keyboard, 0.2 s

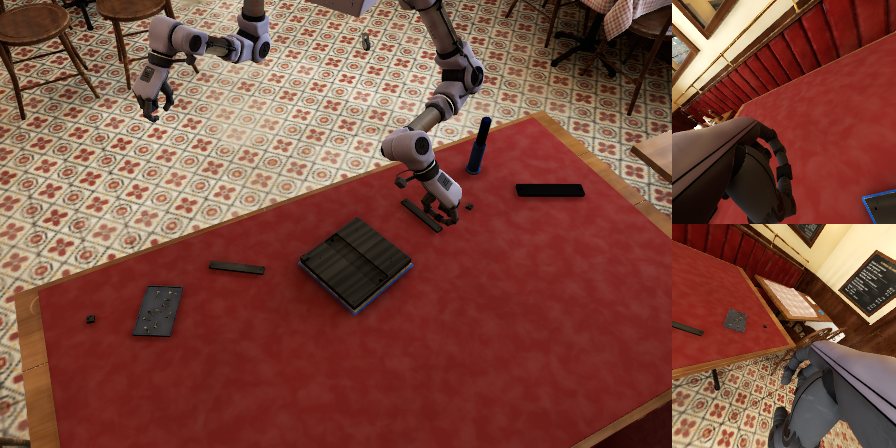R -485 932 1161, -1 100 0, -53 -1 -85, 16, tips 15 25 108, 23 68 109, 5 43 74, -11 40 66, -27 37 60. L 272 1053 886, 2 100 0, -86 2 51, 5, tips 15 -32 108, 22 -59 109, 5 -45 62, -12 -43 56, -28 -40 51. Base. Camera 1205, 0 77 64, 100 0 0

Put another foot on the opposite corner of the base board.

L> x5 B 9 -2 -1.7
